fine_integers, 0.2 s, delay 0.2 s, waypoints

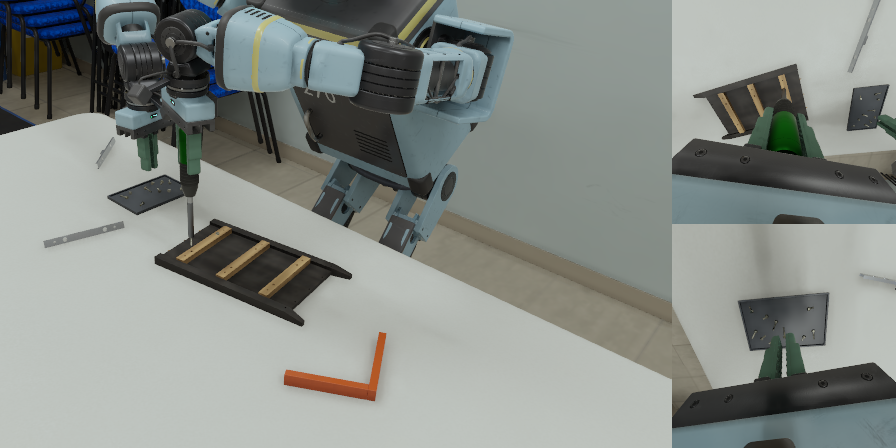R 421 -230 831, 0 4 -100, 99 14 0, 8. L 529 18 955, 0 0 -100, -34 -94 0, 31. Base. Camera 1222 830 1461, -70 -51 -50, -62 78 8
42134,-23018,83105,-20410,-23485,-477,757,52879,1775,95549,30936,-5441,46,3060,0,0,0

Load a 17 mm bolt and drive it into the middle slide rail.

41961,-23739,80370,-21699,-22693,74,878,52881,1755,95679,30904,-5333,-158,0,1,0,0
